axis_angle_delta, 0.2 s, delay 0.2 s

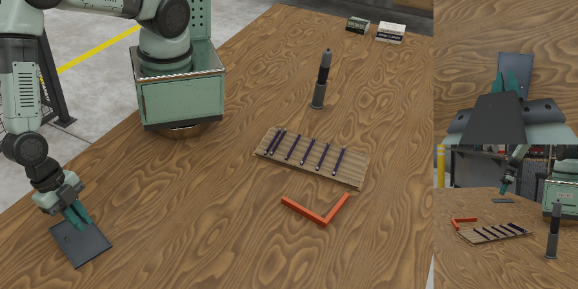R 414 -302 63, 21 32 -92, 68 -73 -10, 12. Camera 1068 -148 809, -74 19 -65, 24 97 1

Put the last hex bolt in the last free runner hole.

position: -0.6 -4.5 -0.7; rotation: -0.42 -0.78 -0.47 6.2
